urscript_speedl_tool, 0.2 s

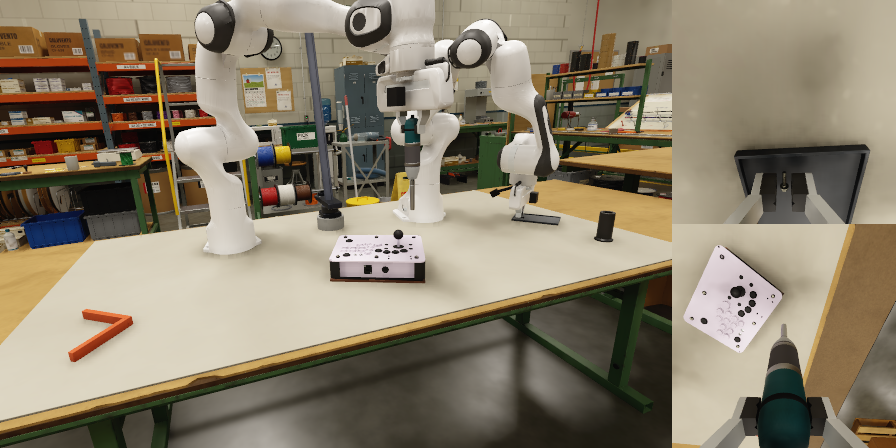R 159 40 811, 1 100 0, 48 0 -88, 34. L 653 390 1320, -1 100 0, 62 0 79, 11. Camera 1172, -2 29 96, 100 5 0

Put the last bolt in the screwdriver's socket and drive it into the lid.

speedl(in_tool([0.000, 0.000, 0.000, 0.00, 0.00, 0.00]), a=5) # right
rq_move(255) # right
speedl(in_tool([0.000, 0.000, 0.003, 0.00, 0.00, 0.00]), a=5) # left
rq_move(221) # left
